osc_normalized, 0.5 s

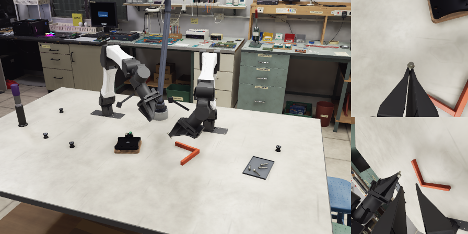R 402 124 187, 23 64 -73, -39 -63 -68, 22. L 424 227 139, 29 -53 -80, -94 1 -34, 4. Camera 1578 656 777, -86 -30 -41, -33 94 -1

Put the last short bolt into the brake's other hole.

[-0.019, 0.133, -0.049, 0.008, -0.043, 0.082, 0.41, -0.091, -0.198, 0.070, -0.076, -0.030, -0.147, 0.99]
